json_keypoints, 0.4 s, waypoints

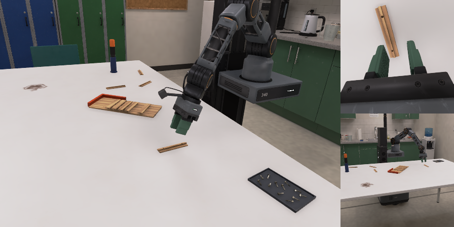R 299 -553 60, 4 -40 -92, -100 4 -7, 36. Base. Camera 991 -933 469, -82 41 -41, 43 90 3
{"arm": {"points": [293.1, -505.5, 169.8, 326.3, -554.4, 61.7, 270.8, -552.2, 58.0]}, "base": [0.0, 0.0, 0.000]}

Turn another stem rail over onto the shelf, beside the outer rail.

{"arm": {"points": [315.5, -498.5, 156.8, 346.3, -548.1, 48.3, 290.7, -550.8, 48.1]}, "base": [0.0, 0.0, 0.001]}
